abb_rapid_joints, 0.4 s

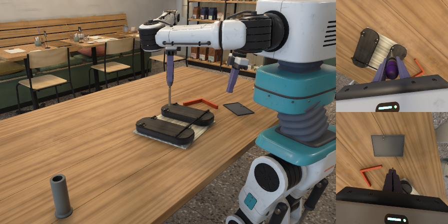R joints 64 35 -74 111 70 -87 5, 420 -80 122, 7 17 -98, -92 39 0, 2. L joints 83 37 -79 87 84 -97 -71, 521 205 205, 0 1 -100, 87 -50 0, 32. Torso joints 391. Base. Camera -483 880 565, 76 -51 -40, -55 -83 0
T_ROB_R: MoveAbsJ [64.1,34.8,-74.5,110.9,69.5,-86.7,4.6], vmax, fine, tool0;
T_ROB_R: g_MoveTo 1.7;
T_ROB_L: MoveAbsJ [83.4,37.1,-78.8,86.7,83.6,-97.2,-71.1], vmax, fine, tool0;
T_ROB_L: g_MoveTo 32.0;
Set_torso [391.3];
Set_base [0.0,0.0,0.0];

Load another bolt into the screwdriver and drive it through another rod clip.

T_ROB_R: MoveAbsJ [72.4,20.9,-81.4,98.3,73.6,-94.4,-21.4], vmax, fine, tool0;
T_ROB_R: g_MoveTo 0.5;
T_ROB_L: MoveAbsJ [83.5,37.2,-78.7,86.8,83.7,-97.2,-71.0], vmax, fine, tool0;
T_ROB_L: g_MoveTo 0.0;
